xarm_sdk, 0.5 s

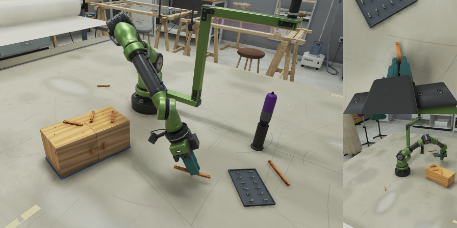R 313 387 805, -16 43 -89, 94 35 0, 8. Camera 879 607 1348, -75 -42 -51, -52 85 6
arm.set_servo_cartesian([312.6, 387.2, 805.4, 179.8, -27.0, 110.7])
arm.set_gripper_position(75)

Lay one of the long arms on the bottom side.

arm.set_servo_cartesian([291.4, 327.4, 825.7, 179.7, -0.9, 125.9])
arm.set_gripper_position(65)
